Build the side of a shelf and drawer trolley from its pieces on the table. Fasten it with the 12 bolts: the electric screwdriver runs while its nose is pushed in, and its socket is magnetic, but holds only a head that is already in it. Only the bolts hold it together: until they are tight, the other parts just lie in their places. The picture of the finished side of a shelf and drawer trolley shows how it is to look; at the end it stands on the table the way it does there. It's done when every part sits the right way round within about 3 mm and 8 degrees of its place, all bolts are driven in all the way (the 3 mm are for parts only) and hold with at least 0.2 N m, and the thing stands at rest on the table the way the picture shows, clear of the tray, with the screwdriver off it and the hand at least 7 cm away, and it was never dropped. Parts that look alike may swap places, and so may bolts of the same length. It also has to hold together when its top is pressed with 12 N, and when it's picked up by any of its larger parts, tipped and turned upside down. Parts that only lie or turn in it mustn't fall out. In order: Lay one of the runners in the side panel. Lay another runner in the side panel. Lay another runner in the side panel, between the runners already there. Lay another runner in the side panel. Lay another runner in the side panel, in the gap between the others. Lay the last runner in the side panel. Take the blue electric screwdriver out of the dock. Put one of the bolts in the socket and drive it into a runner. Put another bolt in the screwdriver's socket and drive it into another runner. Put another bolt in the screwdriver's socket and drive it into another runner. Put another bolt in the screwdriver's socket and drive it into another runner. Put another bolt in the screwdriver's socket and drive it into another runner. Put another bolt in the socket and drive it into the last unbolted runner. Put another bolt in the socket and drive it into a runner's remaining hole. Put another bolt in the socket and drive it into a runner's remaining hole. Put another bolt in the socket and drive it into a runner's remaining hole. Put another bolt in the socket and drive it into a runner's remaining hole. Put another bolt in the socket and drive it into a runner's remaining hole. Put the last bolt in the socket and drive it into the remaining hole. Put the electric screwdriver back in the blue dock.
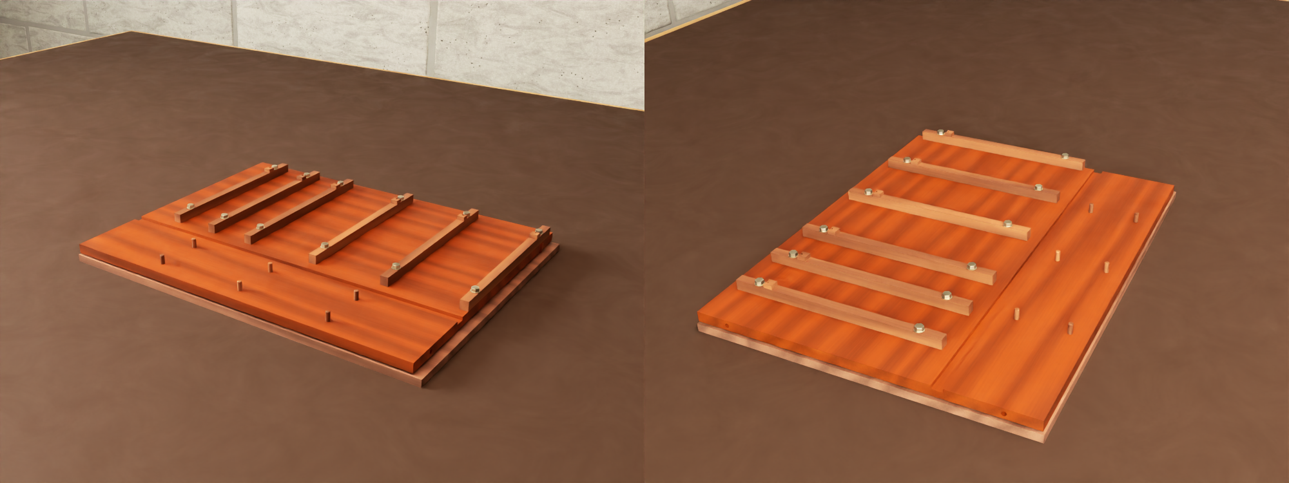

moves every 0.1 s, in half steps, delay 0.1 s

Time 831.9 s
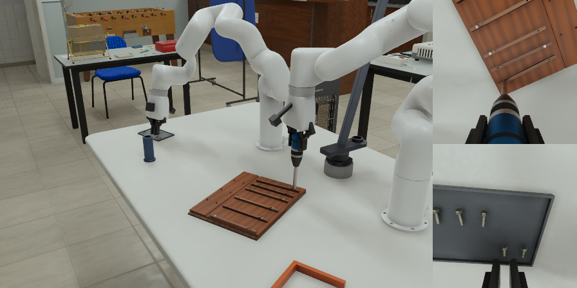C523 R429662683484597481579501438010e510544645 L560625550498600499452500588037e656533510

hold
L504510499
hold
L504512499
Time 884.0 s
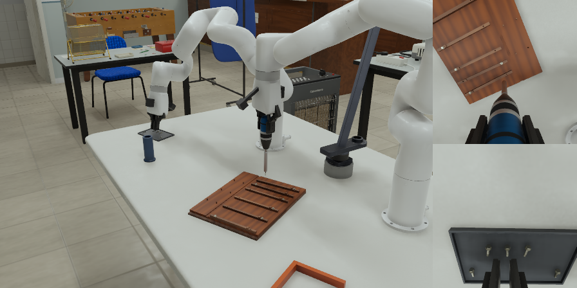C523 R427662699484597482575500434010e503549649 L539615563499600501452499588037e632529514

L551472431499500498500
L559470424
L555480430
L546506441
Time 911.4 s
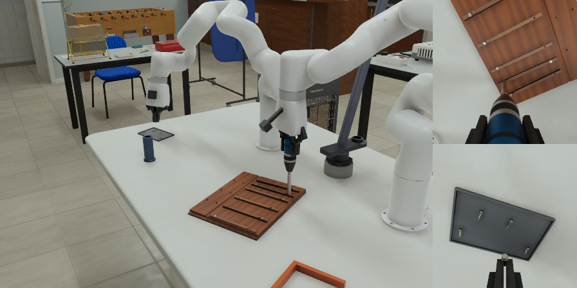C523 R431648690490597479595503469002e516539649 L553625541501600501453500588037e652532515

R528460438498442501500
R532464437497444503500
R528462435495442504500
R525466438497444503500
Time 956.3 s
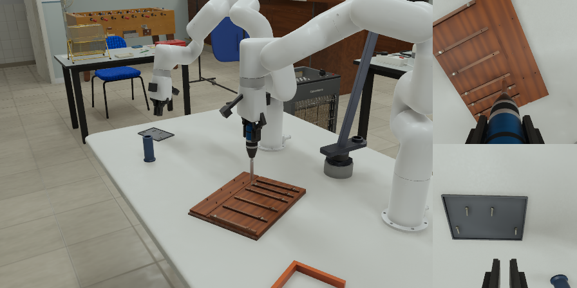C523 R432645690483597483570500429010e519538648 L525618552500600501452499588037e622530513

R492586518
R495566512
R495536507501500502500
R498514504
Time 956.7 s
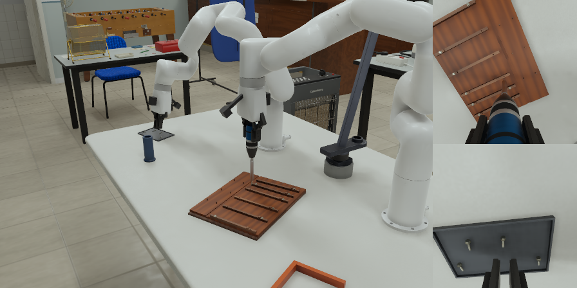C523 R431660694482597484566500425010e510543648 L525618552500600501453499588037e622530513

hold
hold
R502500499
hold
hold
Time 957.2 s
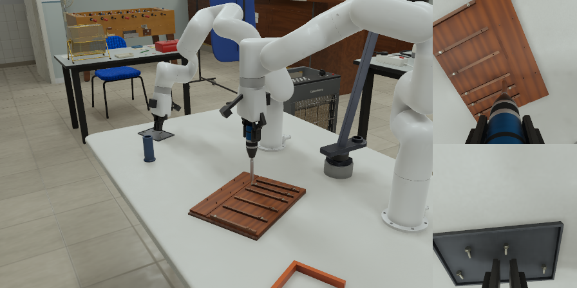C523 R431662695482597485565500424010e509544648 L525618552500600501452499588037e621530513

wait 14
L499498498
L495504494501500502500
L491508489
L495512491
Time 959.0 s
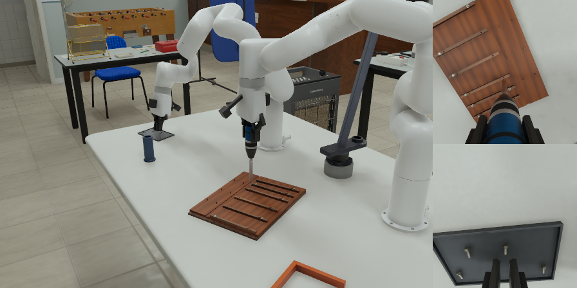C523 R431662694482597485565500424010e509544648 L524618551499600501453499588037e621530513

L497508497
L500506500
L500504500
hold
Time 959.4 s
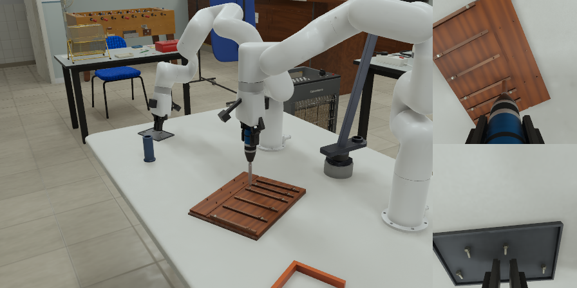C523 R431662694482597485565500424010e509544648 L524621550500600501452499588037e620530513

hold
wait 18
L501498504
L501498507499500498500
hold
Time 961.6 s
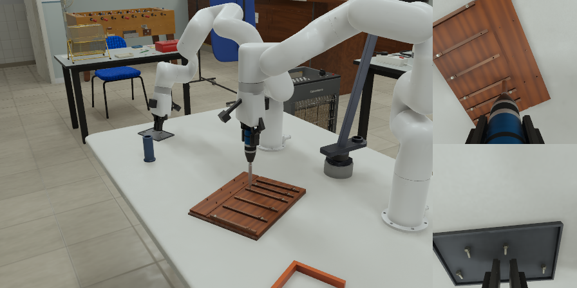C523 R431662694482597485565500424010e509544648 L524621551500600501453499588037e620530513

hold
hold
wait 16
L499496498
hold
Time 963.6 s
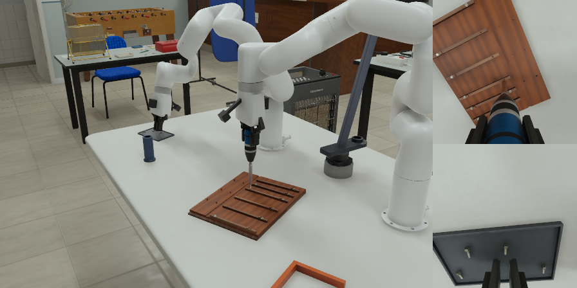C523 R431662694482597485565500424010e509544648 L524621551500600501452499588037e620530513

L497498497
hold
hold
hold
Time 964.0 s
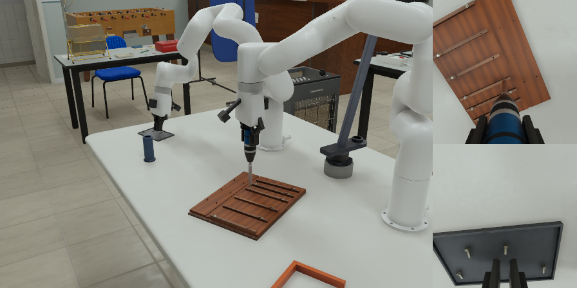C523 R431662694482597485565500424010e509544648 L524621551500600501452499588037e620530513

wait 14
L500500500
L500502500
L500504500
hold
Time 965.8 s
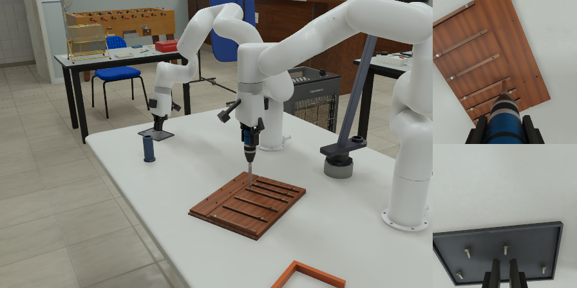C523 R431662694482597485565500424010e509544648 L524621551500600501452499588037e619530513

L500500500
L500502500
L500504500
L500504500
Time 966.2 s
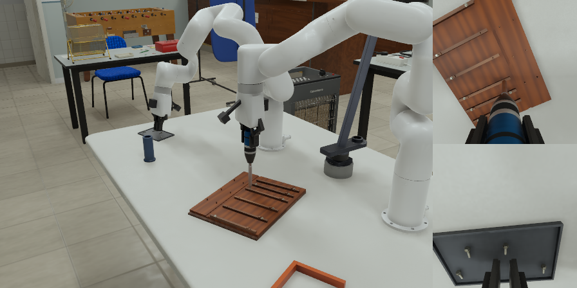C523 R431662694482597485565500424010e509544648 L524622551500600501452499588037e619530513

L500502500
L500502500
L500502500
L500502500
